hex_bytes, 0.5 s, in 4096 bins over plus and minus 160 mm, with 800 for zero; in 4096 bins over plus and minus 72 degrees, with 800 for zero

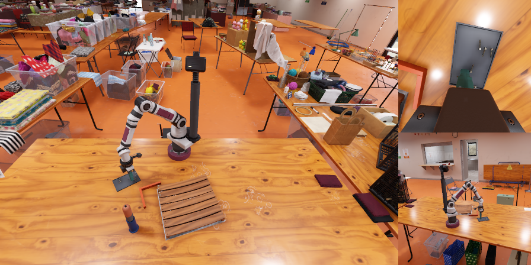R -377 963 724, 0 100 0, -66 0 76, 0. Camera 979, 3 62 78, 100 -5 0

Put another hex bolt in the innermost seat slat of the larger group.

7F186F6E9801802910CCC
